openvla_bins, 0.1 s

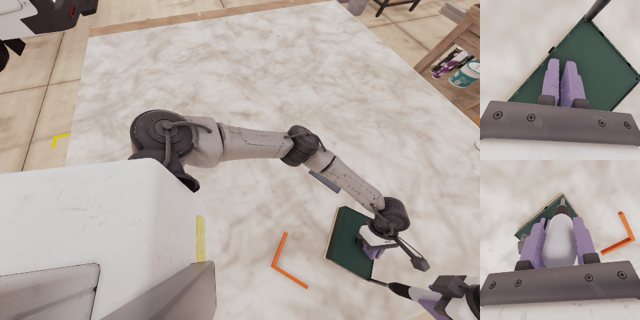R 429 308 346, 11 58 80, -83 50 -25, 34. L 444 309 540, 6 89 45, -100 9 -4, 8. Base. Camera 1455, 0 -42 -91

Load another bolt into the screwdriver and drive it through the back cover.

128 129 129 128 128 128 37 128 128 128 128 128 128 24 128 128 128
